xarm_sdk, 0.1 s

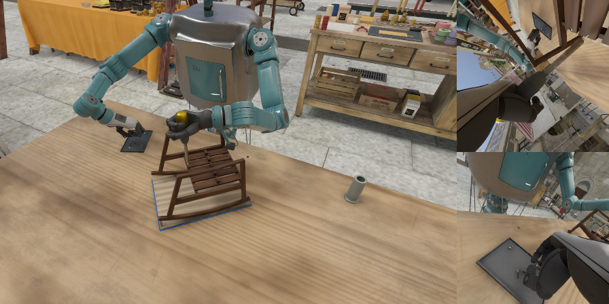R 506 -142 31, -18 -5 -98, -51 86 5, 0, tips 17 36 106, 19 58 108, 6 44 75. L 662 183 265, 93 -35 -5, 35 94 2, 0, tips 36 -63 103, 20 -36 70, 5 -35 69. Base. Camera 1086 590 678, -68 -34 -65, -46 89 1
right.set_servo_cartesian([506.4, -142.0, 31.4, 177.1, -10.1, -148.6])
right.set_gripper_position(4)
right.move_thumb(17.3, 35.8, 106.1)
right.move_index(18.5, 58.4, 107.9)
right.move_middle(6.4, 44.0, 74.6)
left.set_servo_cartesian([661.8, 182.6, 264.5, 163.1, 87.0, 142.4])
left.set_gripper_position(0)
left.move_thumb(35.7, -62.8, 103.1)
left.move_index(19.8, -35.6, 70.1)
left.move_middle(5.5, -34.9, 69.1)
base.move(0.0, 0.0, 0.0)

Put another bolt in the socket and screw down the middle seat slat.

right.set_servo_cartesian([506.3, -142.0, 31.5, 177.1, -10.0, -148.6])
right.set_gripper_position(6)
right.move_thumb(17.4, 35.8, 106.2)
right.move_index(17.7, 58.2, 107.8)
right.move_middle(6.4, 44.0, 74.7)
left.set_servo_cartesian([661.8, 182.6, 263.5, 165.5, 86.7, 144.6])
left.move_thumb(34.4, -64.5, 102.5)
left.move_index(22.0, -46.6, 55.1)
left.move_middle(5.3, -46.8, 58.9)
